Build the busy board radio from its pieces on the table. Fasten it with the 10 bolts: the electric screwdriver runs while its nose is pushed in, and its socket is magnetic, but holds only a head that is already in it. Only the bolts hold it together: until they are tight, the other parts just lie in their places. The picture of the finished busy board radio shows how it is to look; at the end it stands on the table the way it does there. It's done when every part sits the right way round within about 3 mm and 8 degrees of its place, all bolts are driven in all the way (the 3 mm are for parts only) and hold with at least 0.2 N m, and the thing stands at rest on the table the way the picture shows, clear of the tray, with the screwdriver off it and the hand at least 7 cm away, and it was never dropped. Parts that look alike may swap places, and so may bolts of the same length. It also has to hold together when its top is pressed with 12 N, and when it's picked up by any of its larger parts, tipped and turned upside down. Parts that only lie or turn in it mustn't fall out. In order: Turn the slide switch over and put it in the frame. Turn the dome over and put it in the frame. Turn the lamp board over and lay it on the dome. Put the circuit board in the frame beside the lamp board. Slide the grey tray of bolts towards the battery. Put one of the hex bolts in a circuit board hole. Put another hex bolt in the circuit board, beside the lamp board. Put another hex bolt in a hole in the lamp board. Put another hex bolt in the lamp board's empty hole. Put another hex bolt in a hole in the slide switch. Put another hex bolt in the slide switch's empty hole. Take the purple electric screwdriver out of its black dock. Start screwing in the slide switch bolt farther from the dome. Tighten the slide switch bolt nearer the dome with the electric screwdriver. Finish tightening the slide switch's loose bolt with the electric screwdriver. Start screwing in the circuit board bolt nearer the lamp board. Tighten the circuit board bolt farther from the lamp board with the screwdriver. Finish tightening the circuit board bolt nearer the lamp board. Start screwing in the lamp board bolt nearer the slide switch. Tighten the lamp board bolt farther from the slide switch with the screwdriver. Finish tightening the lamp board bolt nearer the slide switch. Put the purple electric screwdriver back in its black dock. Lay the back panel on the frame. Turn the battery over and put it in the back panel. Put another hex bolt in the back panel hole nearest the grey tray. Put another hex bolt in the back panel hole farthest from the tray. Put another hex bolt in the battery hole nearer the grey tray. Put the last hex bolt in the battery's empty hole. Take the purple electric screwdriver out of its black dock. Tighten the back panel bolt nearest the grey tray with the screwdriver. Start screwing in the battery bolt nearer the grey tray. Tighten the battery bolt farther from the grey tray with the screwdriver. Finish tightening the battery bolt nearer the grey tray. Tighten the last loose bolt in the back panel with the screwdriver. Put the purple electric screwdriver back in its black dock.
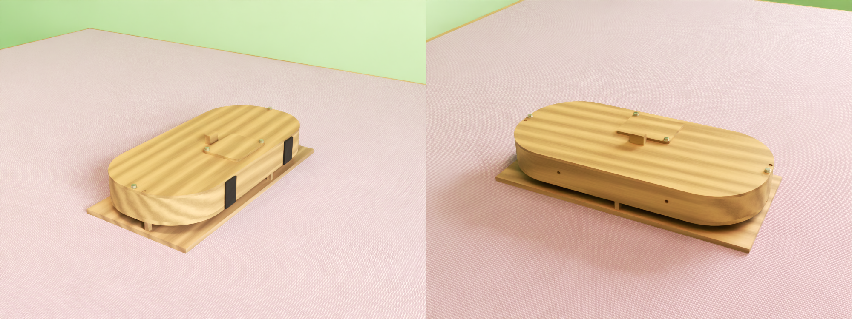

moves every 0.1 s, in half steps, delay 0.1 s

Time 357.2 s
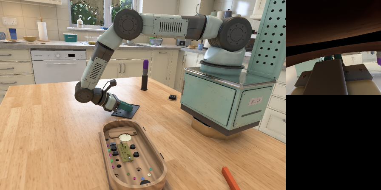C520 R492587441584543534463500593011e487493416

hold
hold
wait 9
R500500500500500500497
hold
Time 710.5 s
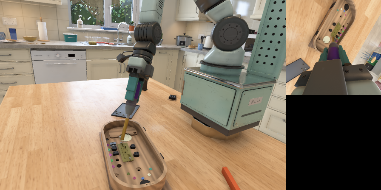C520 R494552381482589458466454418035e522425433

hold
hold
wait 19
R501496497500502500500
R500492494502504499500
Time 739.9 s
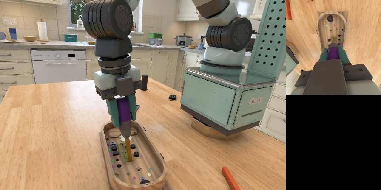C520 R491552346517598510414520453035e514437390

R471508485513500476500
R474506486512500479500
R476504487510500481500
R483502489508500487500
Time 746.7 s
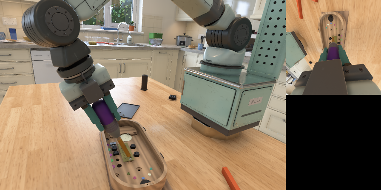C520 R483551342538590521421543456035e505455383

R512486551489508523500
R513486559488512526500
R514484563487516530500
R511488562487518530500
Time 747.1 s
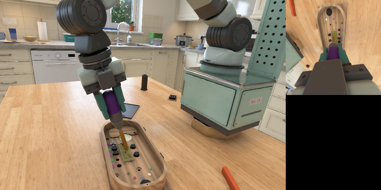C520 R485549352524596512413527458035e511440393

R507492555489518527500
R505498545491516522500
R505502532493512517500
R505504520495506510500
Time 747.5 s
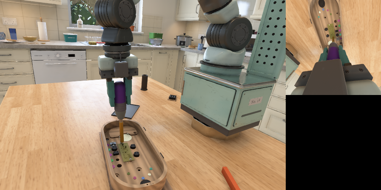C520 R487548364505600502405505469035e521427400

R503504509
hold
R500500500
R500500500
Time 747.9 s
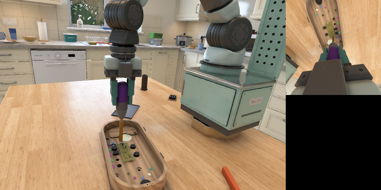C520 R488549366500600500404500472035e523425401

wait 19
R502498499
hold
R502500499
R500504500
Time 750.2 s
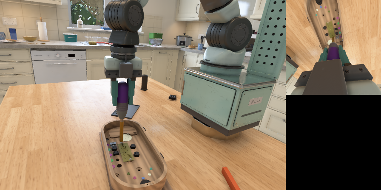C520 R488549366500600500404500472035e523425401

R500506500
R500506500
R500506500
R500506500
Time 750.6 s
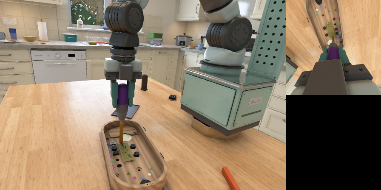C520 R488550366500600500404500471035e522426401

hold
R500500500
R500500500
hold
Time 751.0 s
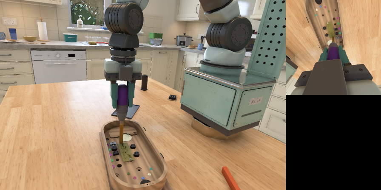C520 R488551366500600500404500471035e522426400

R500498500
hold
hold
hold
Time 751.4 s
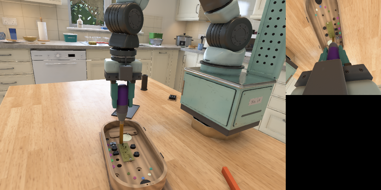C520 R488551366500600500404500471035e522426400

hold
hold
hold
hold
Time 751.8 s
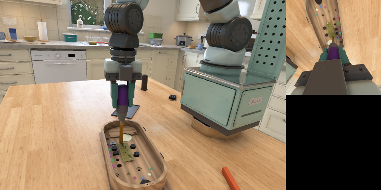C520 R488551366500600500404500472035e522426400

hold
hold
R500502500
R500506500
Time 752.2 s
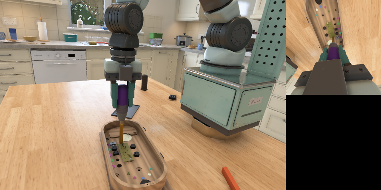C520 R488551366500600500404500472035e522426400

R500508500
R500508500
hold
hold
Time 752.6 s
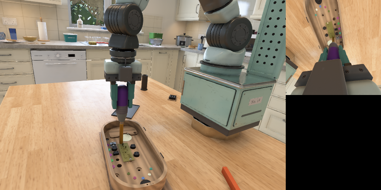C520 R488551366501600500404501471035e522427400

R501506502
R501508502
hold
hold
